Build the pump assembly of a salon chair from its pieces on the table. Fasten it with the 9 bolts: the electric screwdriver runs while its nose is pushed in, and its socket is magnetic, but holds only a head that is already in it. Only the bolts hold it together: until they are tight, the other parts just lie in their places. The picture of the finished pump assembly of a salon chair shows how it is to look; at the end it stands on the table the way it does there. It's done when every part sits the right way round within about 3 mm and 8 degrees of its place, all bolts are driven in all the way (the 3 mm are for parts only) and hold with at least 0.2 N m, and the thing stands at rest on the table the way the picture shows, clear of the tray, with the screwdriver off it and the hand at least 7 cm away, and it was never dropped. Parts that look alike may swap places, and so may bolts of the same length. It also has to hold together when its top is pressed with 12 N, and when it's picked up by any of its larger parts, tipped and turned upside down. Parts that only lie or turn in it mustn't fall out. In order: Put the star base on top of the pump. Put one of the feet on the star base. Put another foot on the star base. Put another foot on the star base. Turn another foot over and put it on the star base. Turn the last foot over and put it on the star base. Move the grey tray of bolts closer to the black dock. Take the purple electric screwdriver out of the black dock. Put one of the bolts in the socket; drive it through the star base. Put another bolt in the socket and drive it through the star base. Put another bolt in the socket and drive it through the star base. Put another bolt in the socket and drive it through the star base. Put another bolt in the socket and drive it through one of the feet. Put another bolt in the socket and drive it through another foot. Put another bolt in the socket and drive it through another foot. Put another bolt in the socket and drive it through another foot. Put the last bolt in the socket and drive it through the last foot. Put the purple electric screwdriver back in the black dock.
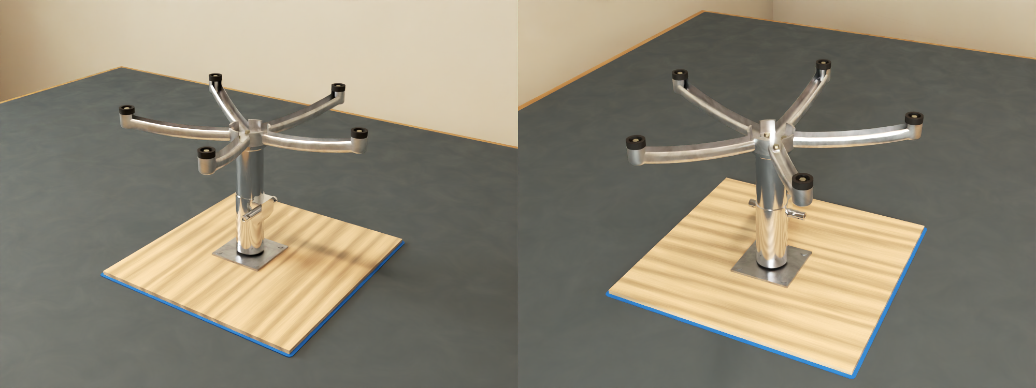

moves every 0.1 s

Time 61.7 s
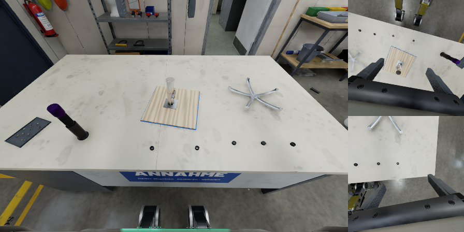C550 R634556307523596516596475514110e636519228 L498515321500600500400500499110e439493297 E500550

R486518518510523501500
R485514520510521501500e502513516
R484513519510520501500
R483509519511518501500
R483506518512516501500
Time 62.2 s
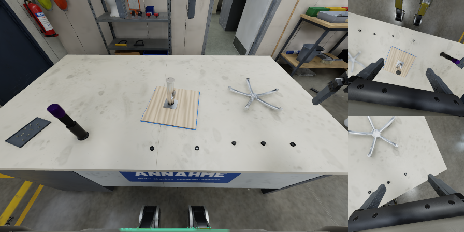C550 R625563317529592525594478472110e637527237 L498515321500600500400500499110e439493297 E500550

R483504518511515501500e499505515
R483503517511514501500
R484502516511512501500e499501514
R485500514510510502500 Le501503500
R486498512509509502500e498498511
